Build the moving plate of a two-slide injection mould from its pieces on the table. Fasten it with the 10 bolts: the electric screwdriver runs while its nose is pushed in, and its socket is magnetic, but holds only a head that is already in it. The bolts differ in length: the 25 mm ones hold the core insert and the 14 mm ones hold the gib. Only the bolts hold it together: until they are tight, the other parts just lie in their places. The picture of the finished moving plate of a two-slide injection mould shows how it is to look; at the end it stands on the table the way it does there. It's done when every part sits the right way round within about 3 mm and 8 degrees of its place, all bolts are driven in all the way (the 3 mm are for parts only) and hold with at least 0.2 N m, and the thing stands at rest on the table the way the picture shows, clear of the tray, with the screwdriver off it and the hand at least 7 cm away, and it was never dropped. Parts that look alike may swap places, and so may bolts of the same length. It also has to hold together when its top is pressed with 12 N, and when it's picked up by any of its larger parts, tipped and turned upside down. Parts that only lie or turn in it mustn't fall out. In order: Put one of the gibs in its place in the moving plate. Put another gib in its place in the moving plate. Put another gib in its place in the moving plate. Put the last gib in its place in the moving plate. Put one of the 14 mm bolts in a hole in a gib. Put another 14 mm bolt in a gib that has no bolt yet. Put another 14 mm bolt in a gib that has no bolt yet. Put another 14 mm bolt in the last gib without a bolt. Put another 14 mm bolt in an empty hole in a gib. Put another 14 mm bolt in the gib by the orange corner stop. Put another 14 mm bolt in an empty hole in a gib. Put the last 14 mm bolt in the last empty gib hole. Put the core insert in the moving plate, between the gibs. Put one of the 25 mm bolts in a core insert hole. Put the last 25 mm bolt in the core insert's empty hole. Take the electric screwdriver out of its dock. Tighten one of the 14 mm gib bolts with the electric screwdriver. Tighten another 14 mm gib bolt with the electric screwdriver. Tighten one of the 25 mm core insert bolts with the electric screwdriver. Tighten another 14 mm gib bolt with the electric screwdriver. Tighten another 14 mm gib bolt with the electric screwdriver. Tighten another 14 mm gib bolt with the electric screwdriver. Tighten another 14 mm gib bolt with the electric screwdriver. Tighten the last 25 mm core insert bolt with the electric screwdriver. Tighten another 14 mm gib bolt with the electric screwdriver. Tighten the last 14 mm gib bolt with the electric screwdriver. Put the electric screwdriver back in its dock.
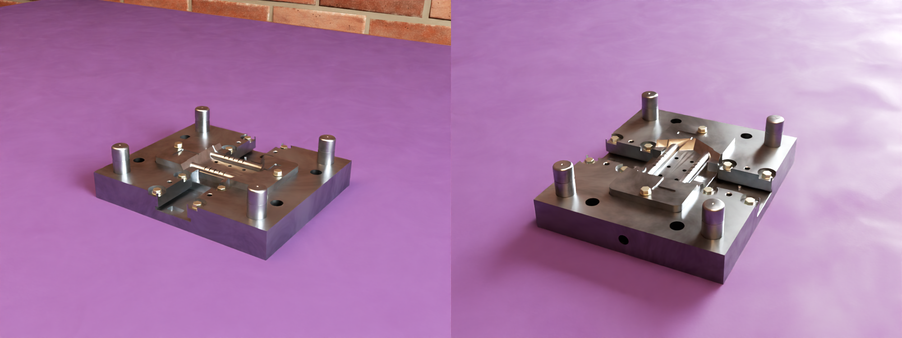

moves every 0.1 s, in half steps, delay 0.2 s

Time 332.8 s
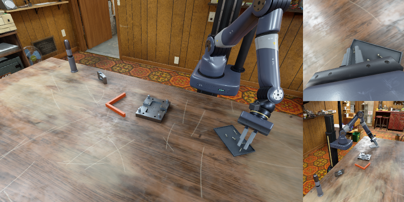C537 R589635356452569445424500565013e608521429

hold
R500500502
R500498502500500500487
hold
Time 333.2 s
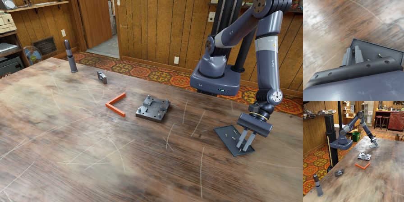C537 R589636355452568445424500565013e608522428

hold
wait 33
R498494502
R498490502
R490480508500504498500
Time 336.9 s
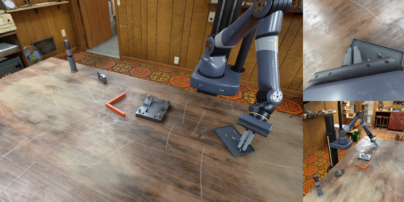C537 R589636355452569445424500565006e608522428

R481470517500508494500
R463462528501512488500
R446460541503518484500
R432464551505522480500
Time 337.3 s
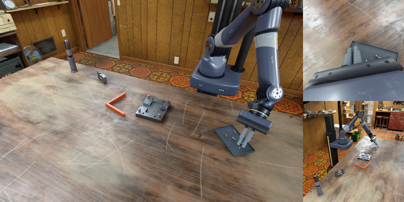C537 R587632357452569446426501567006e607519431

R423472560507526476500
R419478564507528474500
R419482562507528474500
R421484560505526476500
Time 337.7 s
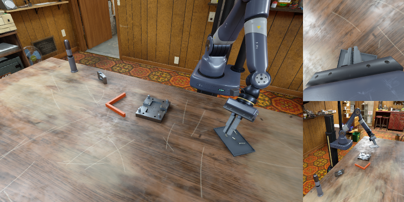C537 R573625367455578456439509578006e597509441

R421486560505526476500
R421488558507528474500
R425492558507528474500
R425494558507526476500
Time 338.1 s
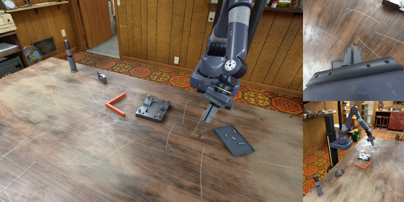C537 R555622380464588468458515589006e586504450

R421496558507526476500
R419498558507528476500
R419500558505528476500
R421502558505526476500
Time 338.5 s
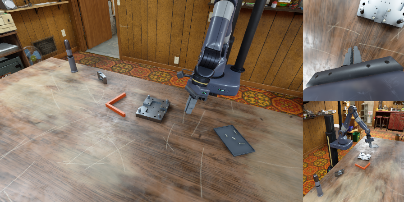C537 R538620392477595479480516597006e576502456

R422504556507526474500
R422504556507526474500
R423508558507526476500
R423512558507528478500
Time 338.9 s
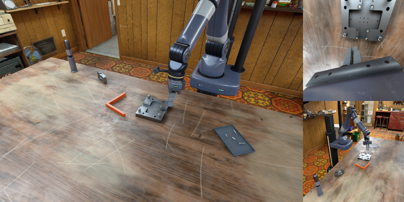C537 R520621404492599487504514599006e564505459

R423514560507528476500
R428518555505524478500
R438524549503520480500
R456526536503516486500
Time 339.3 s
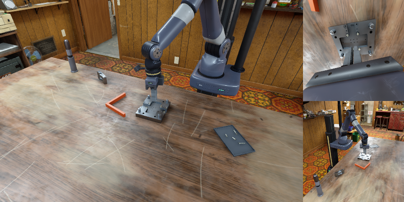C537 R503623416509599492526506596006e550511461

R471524523504510492500
R487518513502506496500
R496512506
hold
